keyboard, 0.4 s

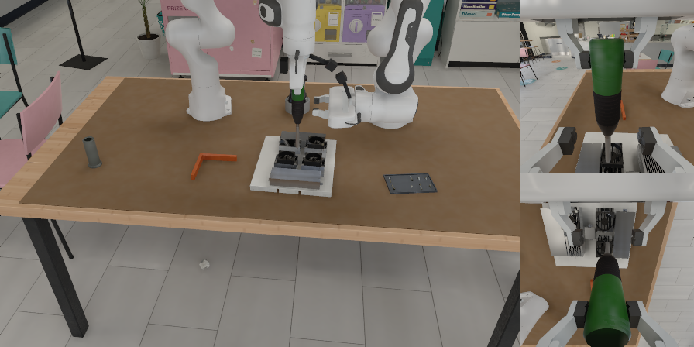R 93 610 1275, 1 100 0, -14 0 -99, 37. L 150 673 1267, -99 1 13, 13 1 99, 62. Camera 939, -2 59 81, 100 3 0

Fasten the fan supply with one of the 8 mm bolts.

R> d11 f5 w11 x37 L> d48 f19 s18 k9 e1 l8 x38
